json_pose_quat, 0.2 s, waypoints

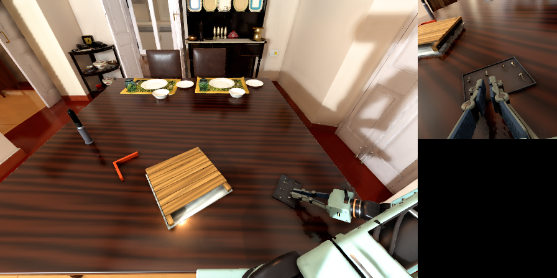R 385 -260 35, 59 64 -50, 74 -67 0, 10. Base. Camera 4 134 689, 76 -1 -66, -1 -100 0
{"arm": {"position": [0.385, -0.260, 0.035], "rotation": [0.202, -0.791, -0.350, -0.459], "gripper": 0.010}, "base": [0.000, 0.000, 0.000]}

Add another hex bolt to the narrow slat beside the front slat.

{"arm": {"position": [0.398, -0.244, 0.035]}}
